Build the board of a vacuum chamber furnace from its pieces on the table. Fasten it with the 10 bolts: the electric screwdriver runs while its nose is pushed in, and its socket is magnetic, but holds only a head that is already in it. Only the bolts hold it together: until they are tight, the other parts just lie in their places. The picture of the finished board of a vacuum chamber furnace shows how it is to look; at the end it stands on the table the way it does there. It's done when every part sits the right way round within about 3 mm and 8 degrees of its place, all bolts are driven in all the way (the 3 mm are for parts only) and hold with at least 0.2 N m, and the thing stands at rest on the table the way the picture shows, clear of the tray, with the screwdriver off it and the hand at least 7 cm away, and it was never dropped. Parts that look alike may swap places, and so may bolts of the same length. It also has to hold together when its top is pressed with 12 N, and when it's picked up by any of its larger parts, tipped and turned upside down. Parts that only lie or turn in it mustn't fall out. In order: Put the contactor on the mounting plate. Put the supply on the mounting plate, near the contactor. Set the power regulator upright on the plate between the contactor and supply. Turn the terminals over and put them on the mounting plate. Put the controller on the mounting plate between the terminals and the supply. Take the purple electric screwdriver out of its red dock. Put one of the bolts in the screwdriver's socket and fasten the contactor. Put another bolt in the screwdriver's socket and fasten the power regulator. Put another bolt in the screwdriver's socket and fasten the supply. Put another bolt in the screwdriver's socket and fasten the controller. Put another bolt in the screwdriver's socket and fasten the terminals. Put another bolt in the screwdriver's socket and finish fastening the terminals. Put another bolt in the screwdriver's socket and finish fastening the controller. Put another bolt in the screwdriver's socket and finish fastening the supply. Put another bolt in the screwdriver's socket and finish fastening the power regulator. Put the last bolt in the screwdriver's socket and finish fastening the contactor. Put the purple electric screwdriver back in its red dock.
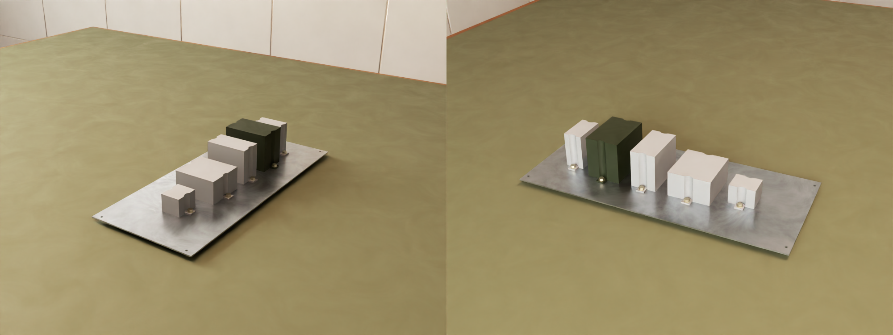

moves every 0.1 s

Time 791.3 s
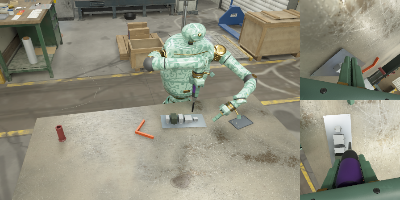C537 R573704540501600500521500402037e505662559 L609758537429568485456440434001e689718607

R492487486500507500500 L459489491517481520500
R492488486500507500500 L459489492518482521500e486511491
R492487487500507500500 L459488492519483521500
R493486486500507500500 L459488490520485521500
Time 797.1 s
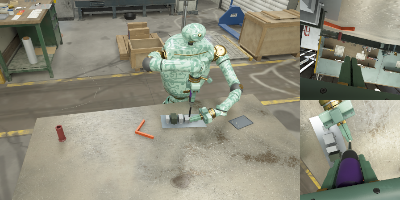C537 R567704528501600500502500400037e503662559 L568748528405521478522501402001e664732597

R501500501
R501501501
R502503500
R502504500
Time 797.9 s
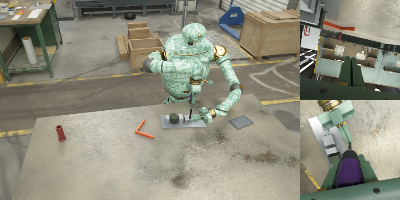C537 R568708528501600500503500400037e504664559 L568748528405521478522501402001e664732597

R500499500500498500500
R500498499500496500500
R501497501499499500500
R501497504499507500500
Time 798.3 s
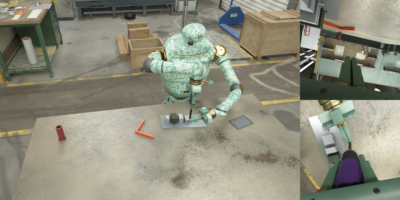C537 R568708528501600500504500400037e504664559 L568748528405521478522501403001e664732597

R500498504499505499500
R498498501500496499500
R499498499501495500500
R502498499501504500500e503504498
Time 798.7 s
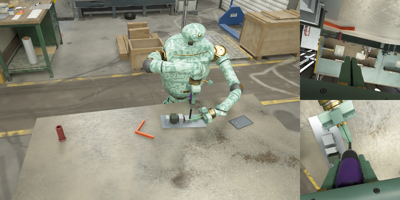C537 R568708528501600500504500400037e504664559 L567748528405521478522500402001e664732597

R502498501500505500500 Le500500500
R500498503499496499500
R497495503499495499500
R497499501500504500500
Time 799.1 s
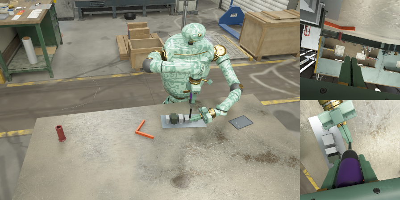C537 R568708529501600499504499400037e503664559 L567748528405521478522500402001e663732598

R499499497501503500500
R501499499500491500500
R501498502499494500500
R500498503499511501500
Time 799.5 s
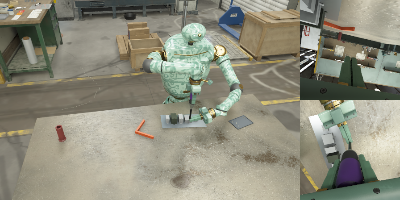C537 R568708528501600500505500400037e503664559 L568748528405521478522500403001e664732597

R500499501500513500500
R500500500500501500500
R500499501500494500500
R500498501500495500500
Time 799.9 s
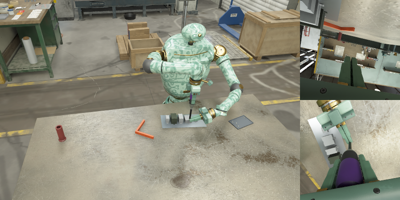C537 R568708528501600500502500400037e504665559 L568748528405521478522500402001e664732597

hold
hold
R500499501
hold
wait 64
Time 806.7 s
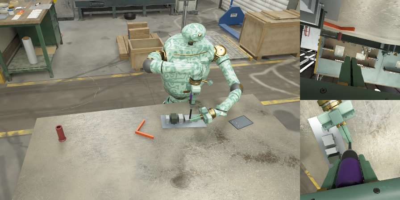C537 R568708528501600500503500400037e504664559 L568748528405521478522501402001e664732597

L500499501500500500514
L500499501500500500507
hold
hold
hold
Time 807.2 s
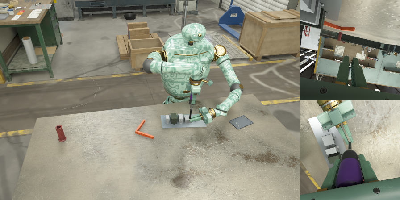C537 R568708528501600500503500400037e504665559 L568748528405521478522501402007e664732597

L502499501
L506498502
L510497504
L513497504
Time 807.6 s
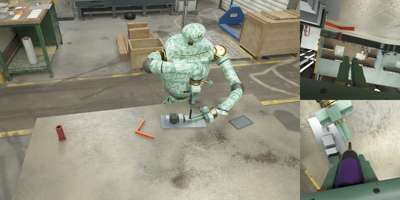C537 R568708528501600500503500400037e504665559 L570748528405521478522501403007e666732598

L511497504
L509497503
hold
hold
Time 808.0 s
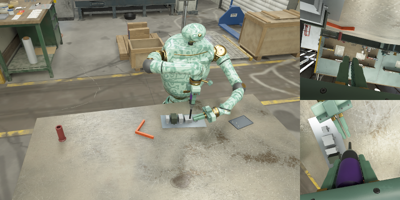C537 R568708528501600500503500400037e504665559 L574747529405521478522501402007e669732600

L500499501
hold
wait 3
L500500500499500500500
L501501499497499498500
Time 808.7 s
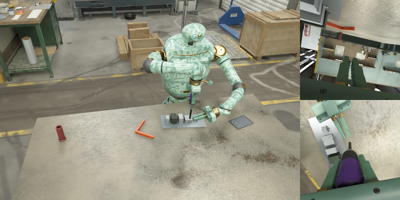C537 R568708528501600500503500400037e504665559 L574747529405521478522500402007e669732600

L501503498495499496500
L503504495491499494500
L504506493488499491500
L506507491485498489500
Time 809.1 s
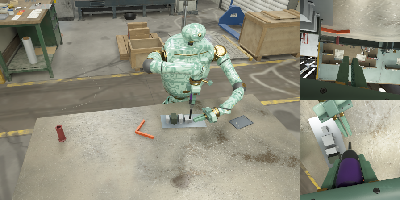C537 R568708528501600500503500400037e504665559 L575749527407526474523487404007e669731599

L507507489482498487500e505490496
L509506486478499485500
L510504484474500483500
L512503483472500481500e507488495
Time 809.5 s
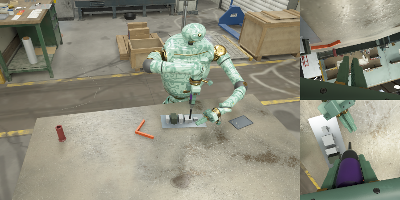C537 R568708528501600500503500400037e504665559 L579752520414535463518453414007e671728598

L514500481469500480500
L515495480466502479500e508485496
L514490481462504477500e508483496
L513485483460505475500e508483496
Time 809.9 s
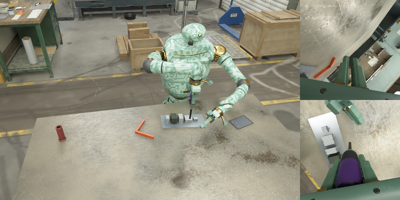C537 R568708528501600500503500400037e504665559 L585750511424537447495415448007e674722596

L512482485458507475500e508484497
L509477489457510474500e508483497
L506474494455512473500e508483498
L502473500454514473500
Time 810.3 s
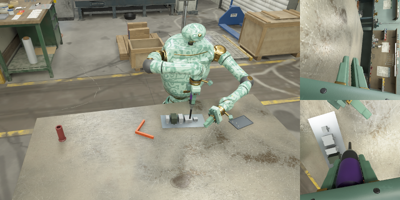C537 R568708528501600500503500400037e504665559 L589740506428527436458410509007e677714595

L498474507453516472500
L495476513453518472500
L493480520454521473500e508478498
L493485526456523473500
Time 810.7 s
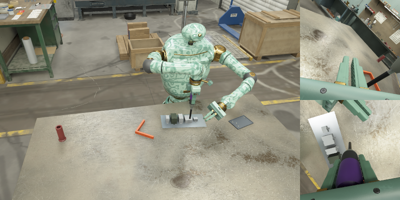C537 R568708528501600500503500400037e504665559 L587730511420514442442461571007e681706595

L493493532457525472500e508480501
L496500534459526472500
L500509537461528471500e507479502
L506517537464529472500
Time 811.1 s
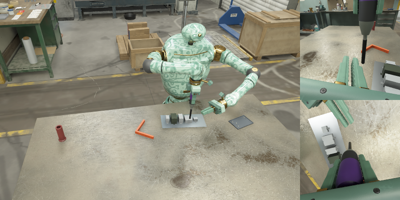C537 R568708528501600500503500400037e504665559 L585729526409520465473532591007e684698595

L513524537468530471500e507480503
L521528535471530471500
L528531532474529471500e506480504
L535533528476529471500
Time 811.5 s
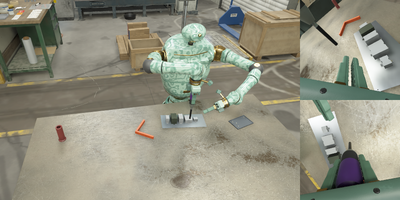C537 R568708528501600500503500400037e504665559 L593741541413548489530568567007e688690597

L542533524479528471500e505483505
L547530519482527472500
L551528515485526472500e504485505
L552523512488523473500
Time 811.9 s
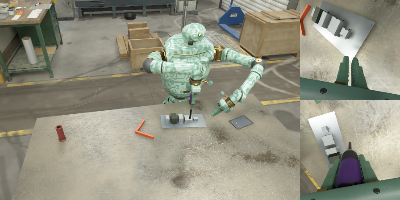C537 R568708528501600500503500400037e504665559 L612755550437578502575560526007e690683600

L553519509490521474500e503487505
Re500504499 L552514505491519476500
L550510503493517478500e503490504
L546506502494515480500
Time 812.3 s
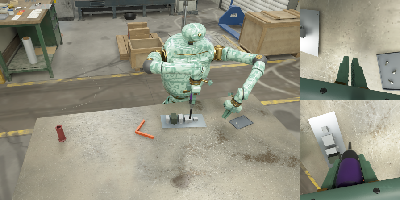C537 R568708528501600500503500400037e504666558 L635763552468595503595532495007e692678602

L542504500496513482500e502492504
L537500499496511483500
L530499500497508486500e501494502
Re500499500 L524498499498506489500
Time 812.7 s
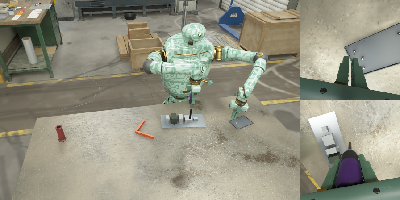C537 R568708528501600500503500400037e504666558 L651764553492600501597508478007e693674604

L519499499499505492500e501498502
L512497499499503494500
L506499502
hold
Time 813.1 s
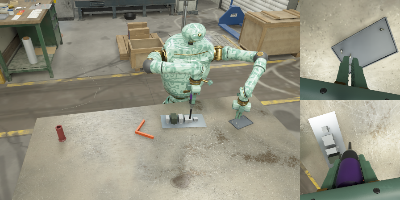C537 R568708528501600500503500400037e504665558 L657763552500600500596500473007e693674604

hold
L500499500
hold
hold
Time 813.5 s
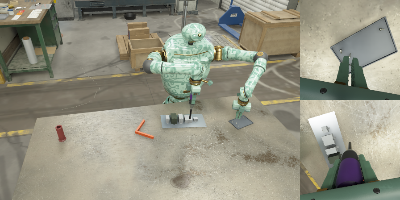C537 R568708528501600500503500400037e504665558 L658763552501600500596499473007e693674604

L500500501500501500500
hold
L500499501
L499500500
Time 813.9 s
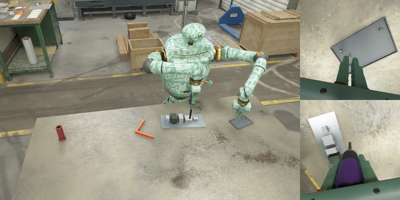C537 R568708528501600500503500400037e504665558 L658764552501600500596500473007e693674604

L499502500e502505500
L500506501
L501511500e503514500
L500512500
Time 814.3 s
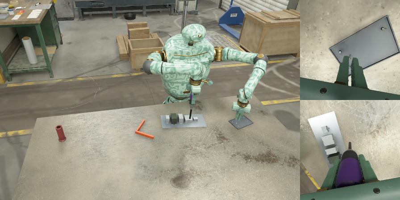C537 R568708528501600500503500400037e504666558 L658767552501600500596500473007e694677604

L500511501
L499507501
hold
hold
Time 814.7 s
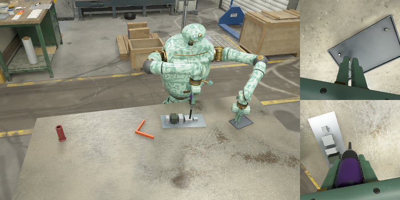C537 R568708528501600500503500400037e504666558 L658770552501600500596500473007e693679604

hold
hold
hold
hold
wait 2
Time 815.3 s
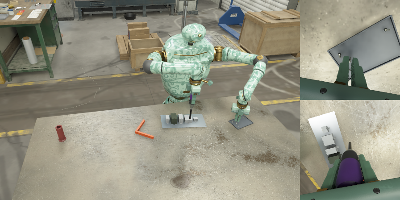C537 R568708528501600500503500400037e504666558 L658770552501600500596500473007e693679604

R500497501
R500494502
R504494507500503500500
R509497516500507500500
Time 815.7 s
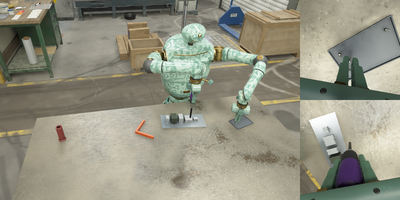C537 R569707530501600500500500400037e504665558 L658770552501600500596500473007e693679604

R516505525500512500500
R522514533500516500500
R526521536500518500500
R526524536500519500500
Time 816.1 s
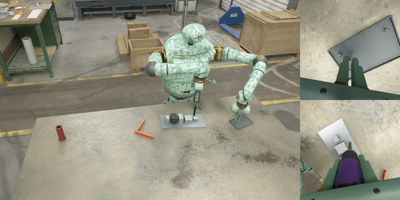C537 R579714543501600499476500403037e508669557 L658770552501600500596500473007e693679604

R522526531500516500500
R514528521500510500500
R507529512500505500500
R502528506501502500500
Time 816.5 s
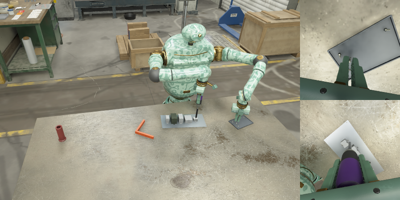C537 R584727551501600499464499407037e513678554 L658770552501600500596500473007e693679604

R501522502
R500513500
R500505500
hold
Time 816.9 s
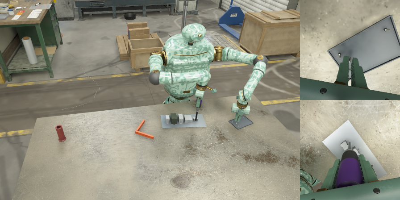C537 R584732551501600500463500407037e513683554 L658770552501600500596500473007e693679604

hold
hold
hold
hold
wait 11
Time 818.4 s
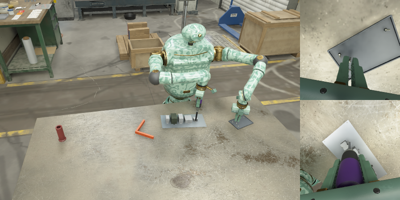C537 R584732551501600500463500407037e513683554 L658770552501600500596500473007e693679604

hold
hold
hold
hold
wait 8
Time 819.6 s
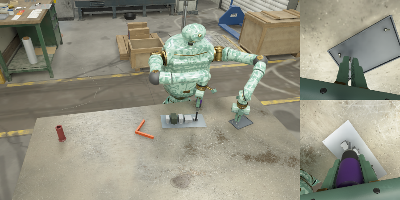C537 R584732551501600500463500407037e513683554 L658770552501600500596500473007e693679604

hold
hold
hold
hold
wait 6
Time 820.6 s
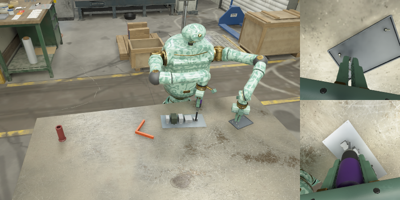C537 R584732551501600500463500407037e513683554 L658770552501600500596500473007e693679604

hold
hold
hold
hold
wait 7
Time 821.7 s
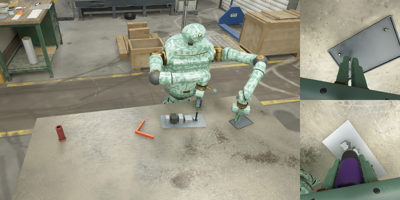C537 R584732551501600500463500407037e513683554 L658770552501600500596500473007e693679604

hold
hold
hold
hold
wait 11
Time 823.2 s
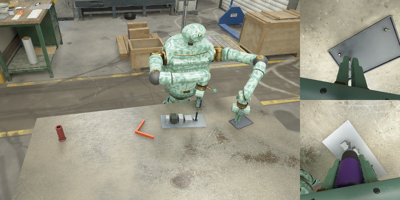C537 R584732551501600500463500407037e513683554 L658770552501600500596500473007e693679604

hold
hold
hold
hold
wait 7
